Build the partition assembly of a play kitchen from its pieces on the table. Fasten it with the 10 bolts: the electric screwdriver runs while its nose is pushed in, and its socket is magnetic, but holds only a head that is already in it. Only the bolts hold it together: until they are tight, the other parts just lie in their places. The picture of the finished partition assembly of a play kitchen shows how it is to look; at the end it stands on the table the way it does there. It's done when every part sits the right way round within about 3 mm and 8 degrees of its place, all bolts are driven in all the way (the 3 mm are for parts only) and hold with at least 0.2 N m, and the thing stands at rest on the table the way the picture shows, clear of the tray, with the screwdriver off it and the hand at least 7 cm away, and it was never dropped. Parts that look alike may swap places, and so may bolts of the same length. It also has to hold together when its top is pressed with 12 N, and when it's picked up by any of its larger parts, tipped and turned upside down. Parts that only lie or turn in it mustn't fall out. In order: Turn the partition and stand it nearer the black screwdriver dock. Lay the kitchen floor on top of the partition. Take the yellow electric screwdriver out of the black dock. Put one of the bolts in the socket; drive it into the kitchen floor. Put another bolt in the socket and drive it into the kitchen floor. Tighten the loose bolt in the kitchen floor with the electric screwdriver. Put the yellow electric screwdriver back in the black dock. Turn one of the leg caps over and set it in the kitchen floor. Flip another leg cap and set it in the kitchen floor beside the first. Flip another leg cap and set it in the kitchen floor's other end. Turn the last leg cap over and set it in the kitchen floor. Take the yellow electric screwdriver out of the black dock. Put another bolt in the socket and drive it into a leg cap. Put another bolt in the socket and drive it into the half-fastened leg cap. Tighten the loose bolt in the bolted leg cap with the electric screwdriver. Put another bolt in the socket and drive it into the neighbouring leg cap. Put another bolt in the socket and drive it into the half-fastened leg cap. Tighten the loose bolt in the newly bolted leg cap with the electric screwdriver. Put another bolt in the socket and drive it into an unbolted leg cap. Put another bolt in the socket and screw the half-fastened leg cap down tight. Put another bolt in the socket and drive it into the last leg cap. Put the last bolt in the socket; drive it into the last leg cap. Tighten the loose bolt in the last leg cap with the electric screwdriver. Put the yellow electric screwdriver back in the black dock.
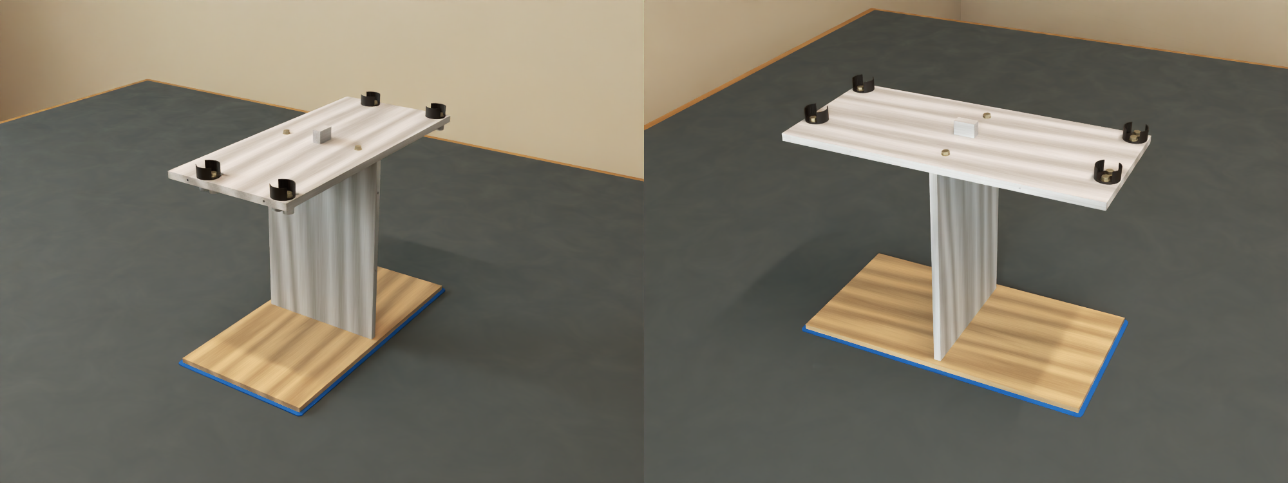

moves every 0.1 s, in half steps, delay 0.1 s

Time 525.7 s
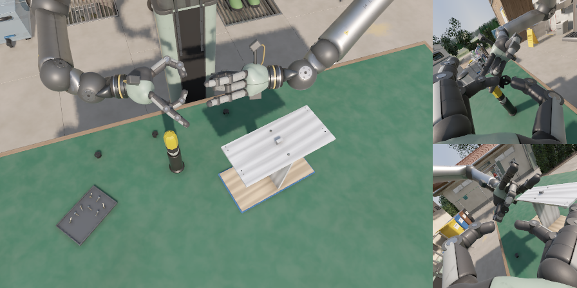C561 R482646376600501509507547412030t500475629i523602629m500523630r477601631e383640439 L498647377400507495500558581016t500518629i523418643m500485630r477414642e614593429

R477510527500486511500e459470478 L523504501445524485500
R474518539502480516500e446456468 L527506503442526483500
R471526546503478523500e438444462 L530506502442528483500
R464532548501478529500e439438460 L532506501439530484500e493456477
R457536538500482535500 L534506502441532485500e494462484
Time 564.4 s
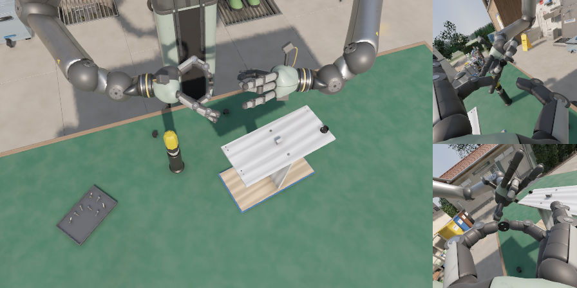C561 R499647377600501508507547412015t500481628i523582643m500514630r477591639e379637429 L515646379400503496498546589036t500527628i523397629m500474630r477398629e608624454

L456500496
L462498497503498499500
L472498499
L484498502
L494498504
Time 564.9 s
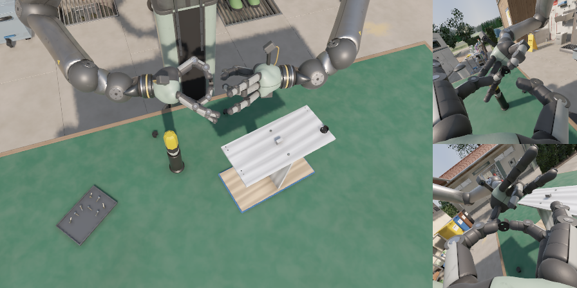C561 R499647376600501508507547412015t500481628i523582643m500514630r477591639e379637429 L504646377401503490492538592036t500527628i523397629m500474630r477398629e603630456

hold
L499500502
hold
hold
hold
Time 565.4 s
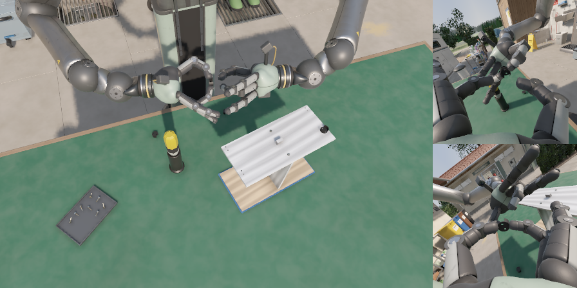C561 R499647376600501508506547412015t500481628i523582643m500514630r477591639e379637429 L504646377401503490492538592036t500527628i523397629m500474630r477398629e603630456

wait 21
L497498501
L493498501502498501500
L485500500
L478500499502500501500
L475498498502500501500
L478500499
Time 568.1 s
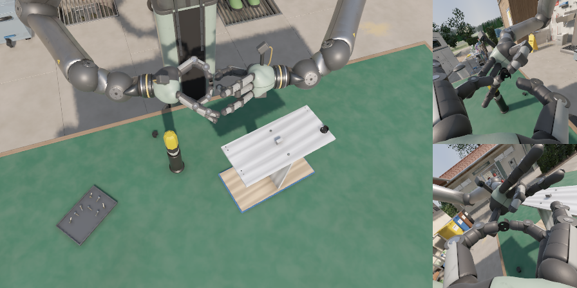C561 R499647376600501508506547412015t500481628i523582643m500514630r477591639e379637429 L500646377401503489491537593036t500527628i523397629m500474630r477398629e600632455

L482500501
L488498501
L493498501
hold
hold
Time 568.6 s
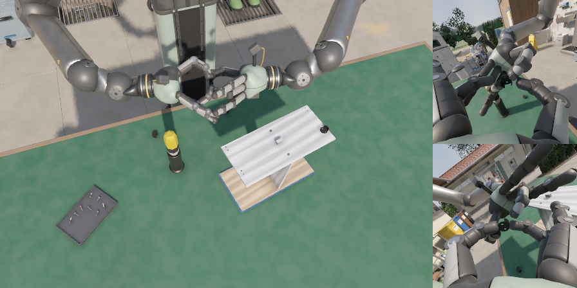C561 R499647376600501508506547412015t500481628i523582643m500514630r477591639e379637429 L496646376401503489491536593036t500527628i523397629m500474630r477398629e599633454

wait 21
Lt500497500m500502500
Lt500493500m500505500
Lt500490500m500509500
Lt500493500
Lt500501500i500501501m500501499r500502502
Lt500499499i500505504m500503498r500504504
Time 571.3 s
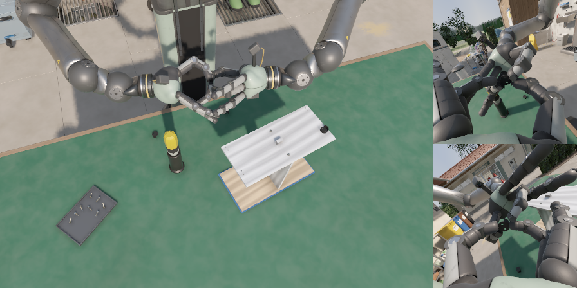C561 R499647376600501508506547412015t500481628i523582643m500514630r477591639e379637429 L496647376401503489491536593021t500520629i523397629m500482631r477398629e599633454

Li500507506r500506505
Lt500497499i500507506m500504499r500506505
Lt500497499i500506505m500504499r500506505
Lt500497499i500505504r500506505
Lt500497499r500507505
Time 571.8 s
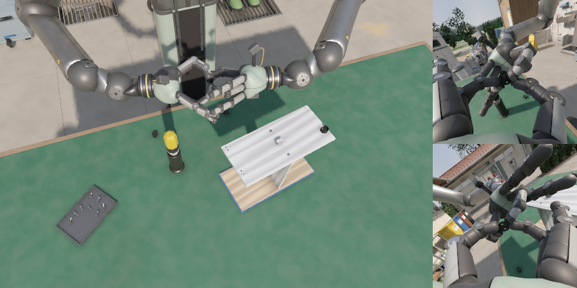C561 R499647376600501508506547412015t500481628i523582643m500514631r477591639e379637429 L496647376401503489491537593020t500520628i523406636m500483629r477404635e599633454

Lt500497499m500503499r500504503
Li500501501r500501501
Lt500497499m500504499r500501501
Lt500496499r500500499
hold
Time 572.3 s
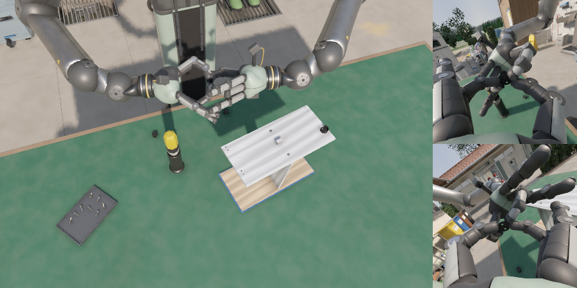C561 R499647376600501508506547412015t500481628i523582643m500514631r477591639e379637429 L496647376401503489491537593018t500520629i523409638m500484629r477409639e599633454

Lr500499499
Rm500494497
hold
Lm500504499
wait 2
Lt500496499m500505498
Rt500502499m500495498
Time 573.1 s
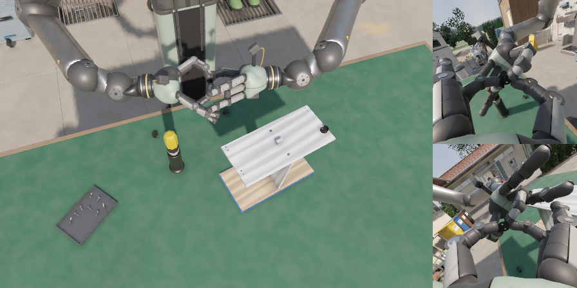C561 R499647376600501508506547412015t500481628i523582643m500514630r477591639e379637429 L496647376401503489491537593018t500519629i523409638m500484630r477413641e599633454

Rt500501500m500498499
Rt500499500m500501500
hold
Rm500501500
Rt500498500m500501500
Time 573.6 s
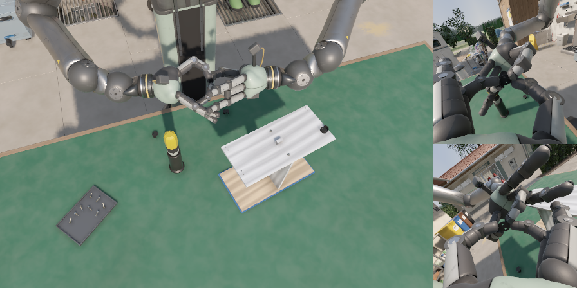C561 R499647376600501508506547412017t500480628i523582643m500515631r477591639e379637429 L496647376401503489491537593017t500519629i523409638m500485630r477413641e599633454

Rt500497500m500502500
Rt500492501i500505497m500508500r500503498
Rt500492501i500512493m500509500r500506495
Rt500492501i500515490m500509500r500505496
Rt500496501i500514490m500503500r500504497
Rt500501500i500510493r500505496
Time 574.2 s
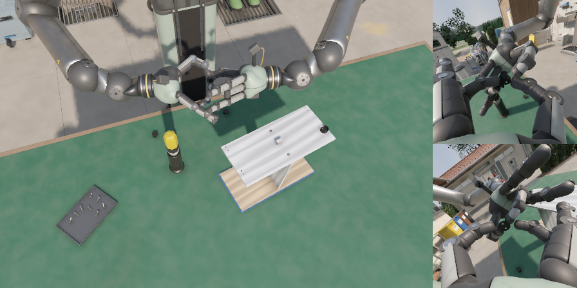C561 R499647376600501508506547412034t500472629i523594636m500524631r477593637e379637429 L496646376401503489491537593016t500518629i523409638m500485630r477413641e599633454

Rt500503500i500506495m500498500r500504497 Lm500505498
Rr500504497
Ri500502499r500504497
Rr500504496
Rt500501500r500504496
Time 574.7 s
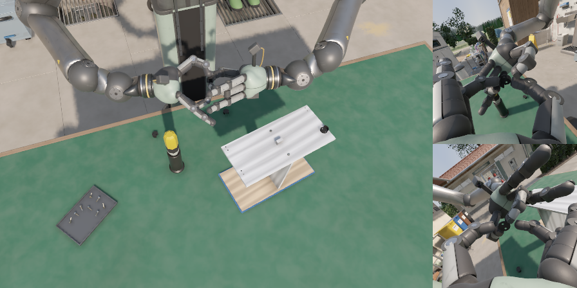C561 R499647376600501508506547412031t500474629i523602629m500523631r477598633e379637429 L496647376401503489491536593016t500518629i523409638m500485630r477413641e599633454

R497498503r500504496
R490498502
R480498500
R471498501
R461498500
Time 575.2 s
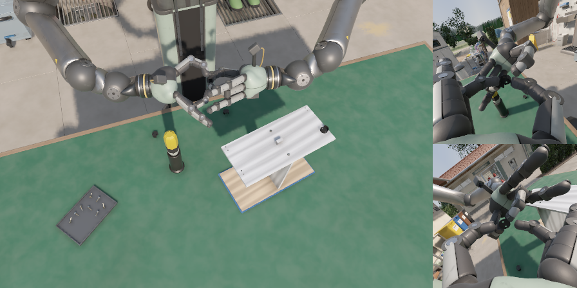C561 R497647376600501508506547412030t500475629i523603629m500523630r477602629e378636430 L496647376401503489491536593016t500518629i523409638m500485630r477413641e599633454

R454500500
R455500498
R460498498
R474498500
R490498502
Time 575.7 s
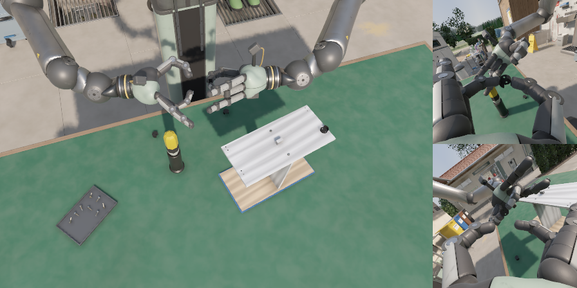C561 R485647375600501508506547412030t500475629i523603629m500523630r477602629e371630432 L496647376401503489491536593016t500518629i523409638m500485630r477413641e599633454

hold
hold
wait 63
R499500502
R497498501 L503500503494502499500
R493498501 L507500505485506495500
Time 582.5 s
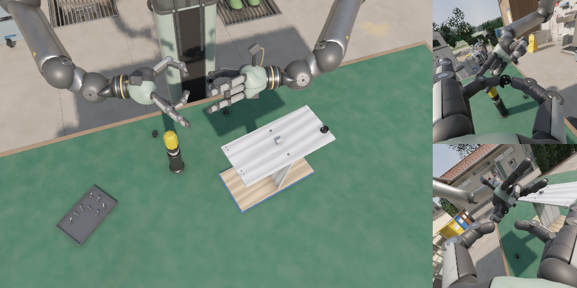C561 R484647375600501508507547412030t500475629i523603629m500523630r477602629e370629432 L496647376401503489491537592016t500518629i523409638m500485630r477413641e599633454

R489500506497498501500 L512502507474512491500
R485502509494494504500 L515502511462516488500
R487508514490486509500 L517504512453520484500
R490518522484480512500 L521504511444524482500
R495530531479474517500 L524504510444528484500
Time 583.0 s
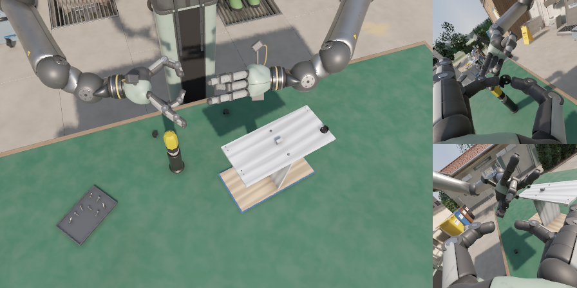C561 R481648377599506515511542410030t500475629i523602629m500523630r477603629e367625427 L500648378401512501509566575016t500518629i523409638m500485630r477413641e604625446

R497536536474468519500 L525504513444530482500
R496542535471464522500 L527504514444530484500
R492546529470466524500 L527506512445532487500
R490548524469468526500 L528506510445534487500
R486550522467468525500 L528504510445534487500
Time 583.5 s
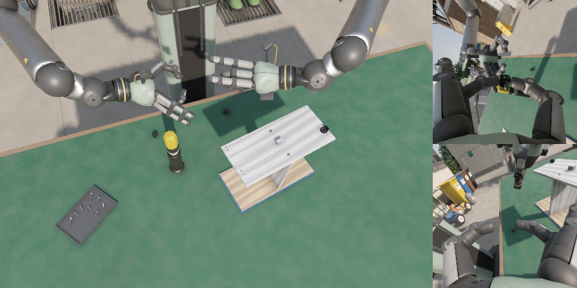C561 R479660386587531538532523408030t500475629i523602629m500523630r477603629e367619410 L507650381406531517534591525016t500518629i523409638m500485630r477413641e609612435

R482550516467468525500 L529506508447536488500
R480550511467470525500 L529506508448538488500
R480550506466470527500e517488451 L530506507448538490500
R479550504466470527500e513478445 L533506505449540491500
R477548499465472526500e512474448 L533506504450542489500
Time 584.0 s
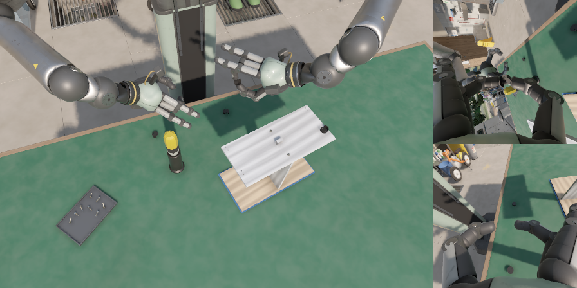C561 R474674389566559546553507415030t500475629i523602629m500523630r477603629e370617400 L515653383417549526542586471016t500518629i523409638m500485630r477413641e610602429

R473548497465474526500e514480458 L533506504452544490500
R471548496463474525500e518488464 L533506504453546493500
R472546494463474525500e519494467 L534508502455546493500e500442476
R470546489463476525500e522498470 L537508501456548492500e500432476
R467544486463476525500e523498473 L539506500458550491500
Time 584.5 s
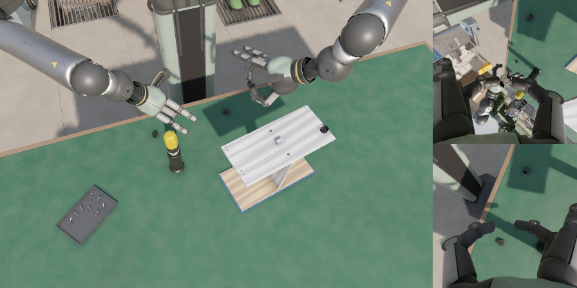C561 R465690387535588532574495433030t500475629i523602629m500523630r477603629e374612388 L526656383436570531521555419016t500518629i523409638m500485630r477413641e611584422

R466544483462476527500e525500474 L538508499460550491500
R466542478465478526500e525502474 L538508499459550493500
R469536480468480523500 L539506495462554492500e495454487
R475528482471482520500e519514491 L540504493465554491500e492444483
R481520489478488515500 L540502493466554492500
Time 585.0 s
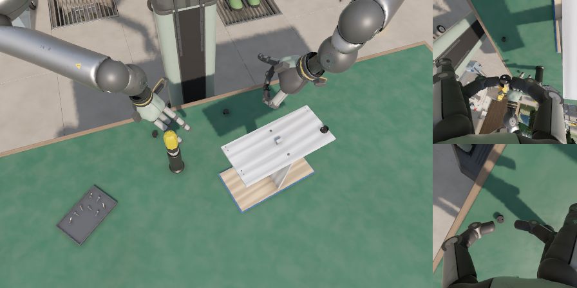C561 R456701381511599509587495450030t500475629i523602629m500523630r477603629e378613383 L536659382454584529483524404016t500518629i523409638m500485630r477413641e610575419

R488510493485492509500 L542504494466556492500
R496508500 L542510494469556491500
L542504490469556491500
L542504488472558490500e495468496
L542504488474558489500
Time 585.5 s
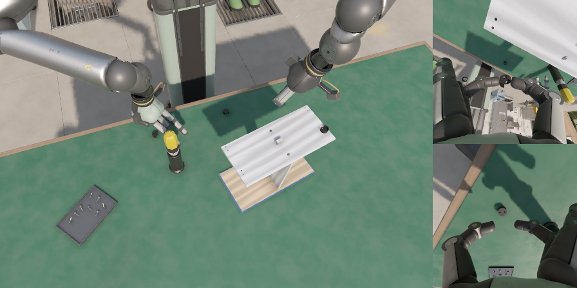C561 R453704378503600498590496457030t500475629i523602629m500523630r477603629e380614383 L548660379475595520436499423016t500518629i523409638m500485630r477413641e610565418

L541504487474558489500
L540506489474560489500
L538504488477556488500
L534506491481552488500
L527508492485542489500
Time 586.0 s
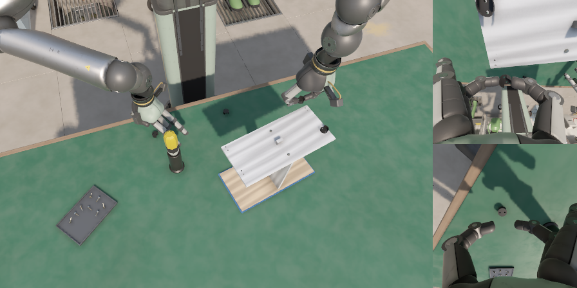C561 R453704378504600498590496457030t500475629i523602629m500523630r477603629e380613383 L559662374492600506405495469016t500518629i523409638m500485630r477413641e610559419

R499498502 L519510495488530493500
L512510499493516497500
L506510501498506499500
hold
hold
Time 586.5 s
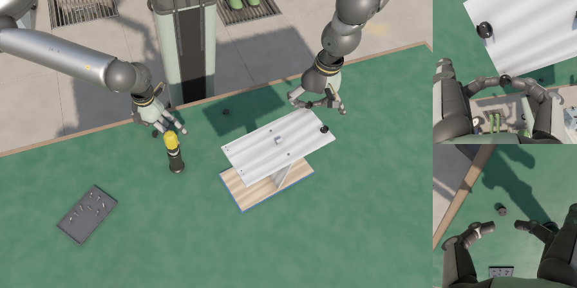C561 R453704379504600498590496457030t500475629i523602629m500523630r477603629e380613383 L564665372499600499400498494016t500518629i523409638m500485630r477413641e611559420

hold
hold
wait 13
L499502502499500497500
L499506502497500497500
L498508504
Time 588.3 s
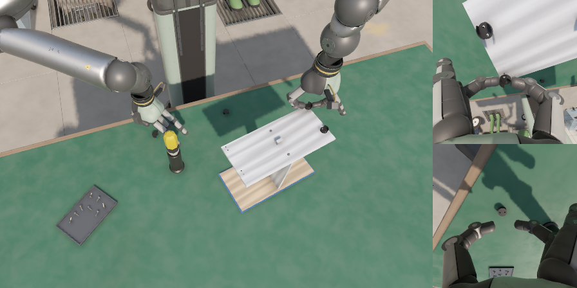C561 R453704378504600498590496457030t500475629i523602629m500523630r477603629e380613383 L564666372500600498400500494016t500518629i523409638m500485630r477413641e611559420

L499508502
L499508502
hold
L501500503499500497500
Lm500504498
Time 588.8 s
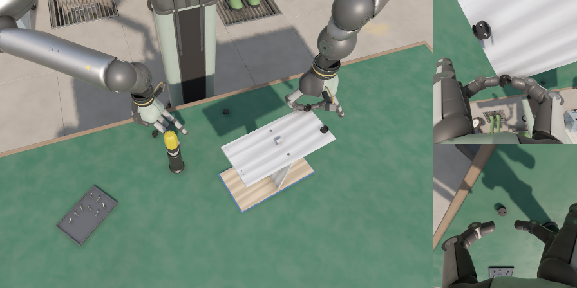C561 R453704378504600498590496457030t500475629i523602629m500523630r477603629e380613383 L564668372500600498400500494016t500518629i523409638m500485630r477413641e610560419

L499500502500500500500t500499499m500502499r500498499
Lt500501500m500500501r500499500
Lm500499500
hold
Lt500502500m500498499
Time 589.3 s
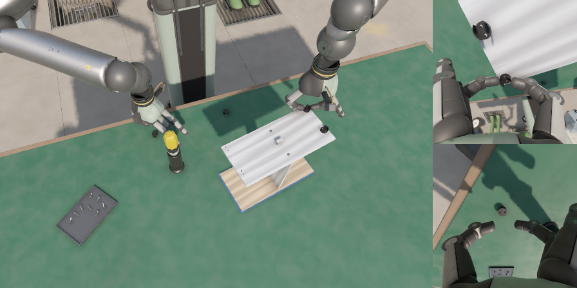C561 R453704379504600498590496457030t500475629i523602629m500523630r477603629e380613383 L564668372501600498400501494017t500518629i523409638m500484630r477414642e610560419

Lt500503501i500499499m500497500r500498499
Lt500506501m500495500
Lt500507501
hold
Lt500505501m500499500
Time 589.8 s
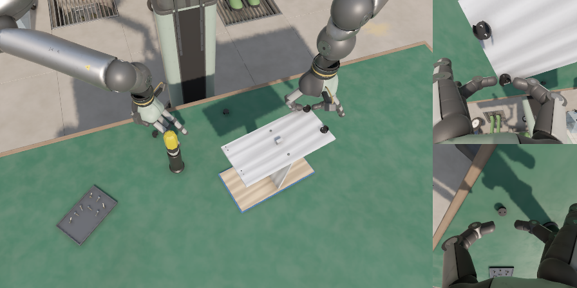C561 R453704379504600498590496457030t500475629i523602629m500523630r477603629e380613383 L564668372501600498400500494026t500523629i523408638m500480630r477412641e610560419

Lr500499499
hold
hold
Lt500501501r500501501
L499496502t500500501r500502502
L499494502r500502501
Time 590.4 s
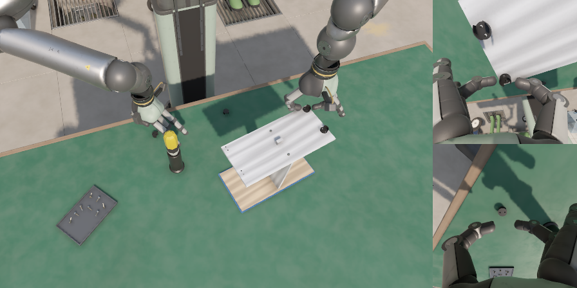C561 R453704379504600498590496457030t500475629i523602629m500523630r477603629e380613383 L564668372501600498400500494029t500526629i523408637m500479630r477411640e610560419

L501488503t500498500i500497498r500496497
L501482503i500494495r500490493
L501476503t500498499i500493494r500488492
L501474503i500493494r500490492
L499480502m500499501
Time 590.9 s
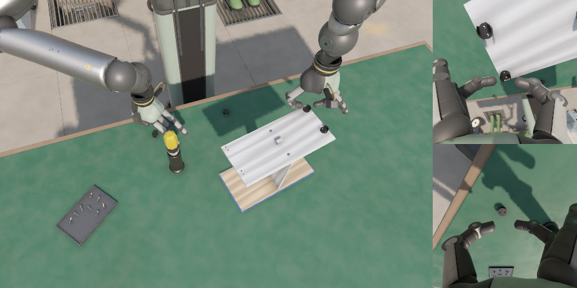C561 R453704378504600498590496457030t500475629i523602629m500523630r477603629e380613383 L564664372501600498400501494028t500524629i523403634m500479630r477405635e611558420

Lt500499500
Lr500496496
L501500503i500499499
hold
Lr500493494
hold
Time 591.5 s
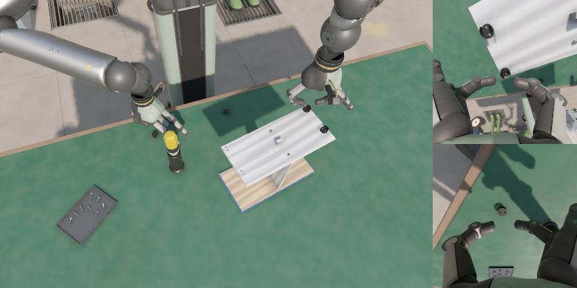C561 R453704378504600498590496457030t500475629i523602629m500523630r477603629e380613383 L564662372501600498400501494027t500523629i523398629m500478631r477403634e611557420

Lr500496496
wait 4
Lr500499500
hold
hold
hold
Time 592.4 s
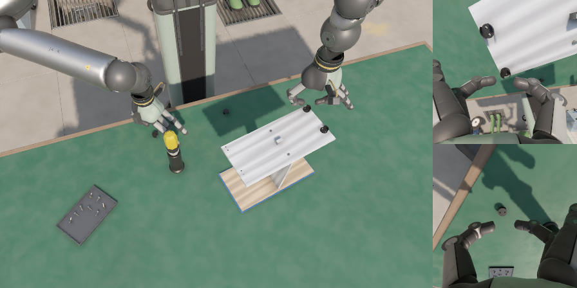C561 R453704378504600498590496457030t500475629i523602629m500523630r477603629e380613383 L564662372501600498400501494027t500523629i523398629m500478631r477397629e611557420

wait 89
R501494503
R499492502500496500500
R499492502500486500500
R499496502499476502500
R501502503499462502500
